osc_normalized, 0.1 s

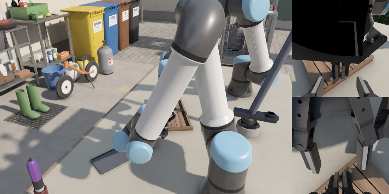R 360 133 812, 2 1 -100, 96 -29 1, 5. L 371 179 811, -19 -92 -34, -98 20 0, 54. Camera 72 1046 1454, 34 -82 -47, -93 -38 -2

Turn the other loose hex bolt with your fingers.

[0.001, 0.005, -0.006, 0.002, -0.009, -0.042, 1.00, 0.000, 0.000, 0.000, 0.000, 0.000, 0.000, -0.28]
